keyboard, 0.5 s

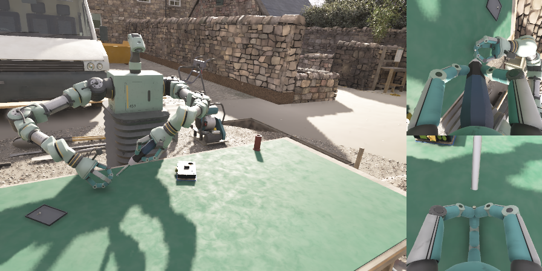R -350 610 991, 80 60 7, -19 35 -92, 0, tips 0 -8 132, 7 4 132, -6 4 131. L -220 477 1003, -70 71 -6, -58 -62 -53, 26, tips 0 22 144, 17 -8 144, -19 -10 144. Base. Camera 650, 2 35 94, 100 -7 0

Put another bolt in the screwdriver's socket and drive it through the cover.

L> a14 f11 s2 x15
